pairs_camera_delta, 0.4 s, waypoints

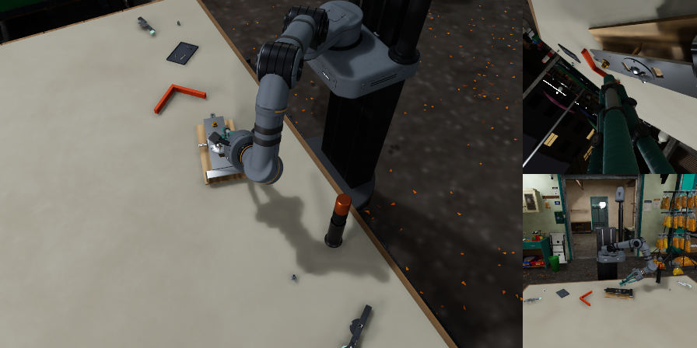R -105 -118 1243, -37 -34 86, 23 87 44, 9. Base. Camera 1025, -2 -59 -81

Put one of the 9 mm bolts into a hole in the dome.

position x=+1 y=+15 z=+19 rotation rx=+0.0 ry=+0.1 rz=-0.2 grip=-9 | base forward=+0 left=+0 turn_left=+0.0
